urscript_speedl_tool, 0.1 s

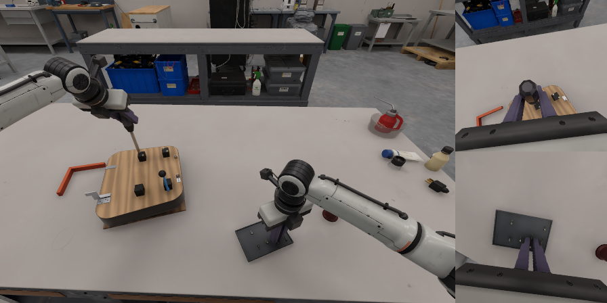R 143 575 282, 0 100 0, 92 0 40, 9. L -334 362 585, 2 79 61, 100 1 -4, 31. Base. Camera 596, 0 65 76, 100 0 0

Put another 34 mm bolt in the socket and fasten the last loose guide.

speedl(in_tool([-0.001, 0.002, 0.007, 0.00, 0.00, 0.00]), a=5) # right
rq_move(236) # right
speedl(in_tool([-0.008, 0.002, 0.007, 0.00, 0.00, 0.00]), a=5) # left
rq_move(213) # left
set_base([0.000, 0.000, 0.00])
